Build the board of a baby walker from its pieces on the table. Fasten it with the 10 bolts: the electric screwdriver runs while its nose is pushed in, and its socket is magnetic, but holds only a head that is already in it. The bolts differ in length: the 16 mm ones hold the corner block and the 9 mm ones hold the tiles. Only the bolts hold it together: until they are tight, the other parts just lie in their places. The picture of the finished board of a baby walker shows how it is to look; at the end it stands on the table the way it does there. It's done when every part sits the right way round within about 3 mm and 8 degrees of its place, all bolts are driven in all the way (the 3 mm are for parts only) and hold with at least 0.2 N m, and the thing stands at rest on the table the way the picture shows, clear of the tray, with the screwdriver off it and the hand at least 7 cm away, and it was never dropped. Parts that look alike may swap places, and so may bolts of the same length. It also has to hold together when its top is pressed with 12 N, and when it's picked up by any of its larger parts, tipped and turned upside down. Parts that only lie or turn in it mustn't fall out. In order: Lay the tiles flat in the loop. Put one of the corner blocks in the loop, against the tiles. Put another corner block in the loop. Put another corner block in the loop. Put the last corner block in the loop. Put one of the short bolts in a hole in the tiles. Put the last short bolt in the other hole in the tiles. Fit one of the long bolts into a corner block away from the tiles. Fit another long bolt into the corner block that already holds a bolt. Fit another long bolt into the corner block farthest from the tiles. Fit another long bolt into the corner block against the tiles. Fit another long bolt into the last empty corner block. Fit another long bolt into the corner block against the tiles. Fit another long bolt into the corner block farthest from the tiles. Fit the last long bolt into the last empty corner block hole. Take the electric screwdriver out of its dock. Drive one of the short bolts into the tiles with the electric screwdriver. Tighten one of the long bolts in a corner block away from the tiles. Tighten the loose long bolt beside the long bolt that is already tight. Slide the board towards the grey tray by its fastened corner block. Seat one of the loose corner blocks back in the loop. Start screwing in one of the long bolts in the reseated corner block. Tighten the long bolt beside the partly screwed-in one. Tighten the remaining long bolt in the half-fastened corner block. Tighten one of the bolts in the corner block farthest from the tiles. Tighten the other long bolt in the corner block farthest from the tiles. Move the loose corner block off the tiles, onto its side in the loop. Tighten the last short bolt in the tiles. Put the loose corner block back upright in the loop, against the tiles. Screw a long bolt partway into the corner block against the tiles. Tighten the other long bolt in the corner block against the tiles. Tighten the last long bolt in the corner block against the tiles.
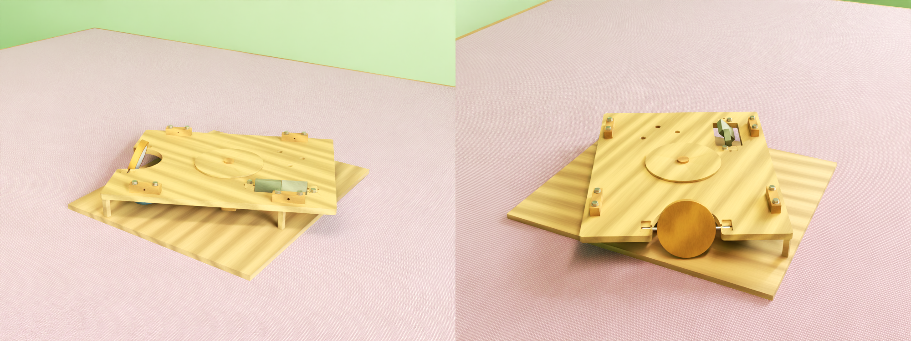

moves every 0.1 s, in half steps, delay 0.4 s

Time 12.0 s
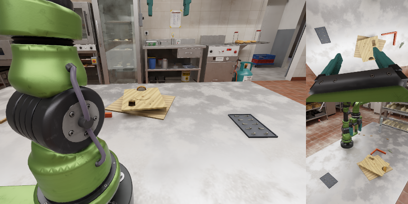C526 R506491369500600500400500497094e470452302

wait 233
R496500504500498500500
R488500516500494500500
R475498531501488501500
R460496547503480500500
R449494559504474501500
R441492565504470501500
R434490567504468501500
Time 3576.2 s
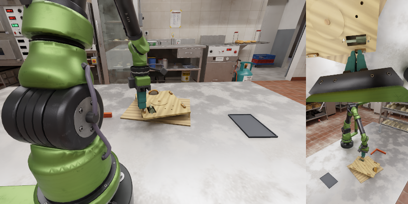C526 R483570375500600499532499405008e470458321

hold
hold
hold
hold
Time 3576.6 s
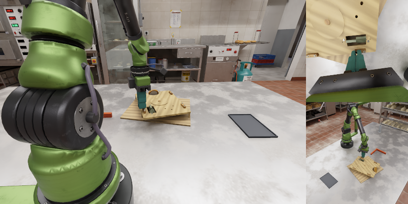C526 R483570375500600499532499405005e470457321

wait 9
R500502500500506500500
R500502500500518500500
R499502501500532500500
R500502503500548500500
R500502503500558500500
R502502504500562500500
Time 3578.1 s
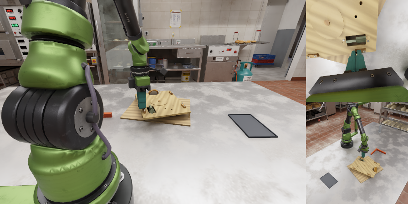C526 R483570375500600499529499404005e470457321

R503502503500562500500
R503502503500562500500
R503502503501562499500
R503502503501562499500
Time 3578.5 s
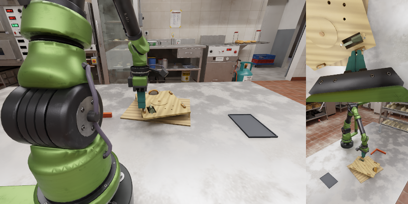C526 R483570375500600499494499400005e468458322

R503502503500562500500
R503502503499562499500
R503502503499560499500e482504508
R503502503501560499500
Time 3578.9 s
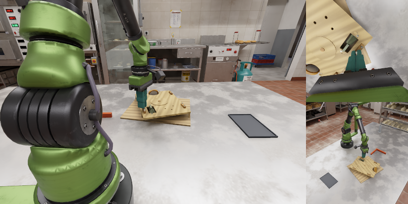C526 R483570376500600500450500413005e467458323

R503500503501562499500
R503500503500562500500
R503500503500562500500
R503500503501560499500
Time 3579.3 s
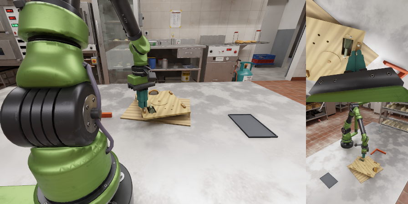C526 R484570376500600499417499444005e464458324

R501500501503560500500
R503500500503560500500
R503500500500562500500
R503500500500562500500
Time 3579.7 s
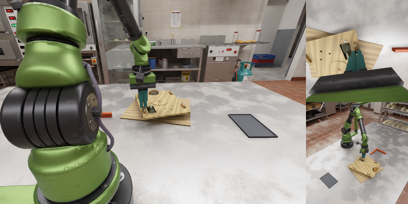C526 R484570377500600499401500486005e462459325

R504500498500560500500
R504500498500560500500
R504500498500562500500
R503500497501562499500
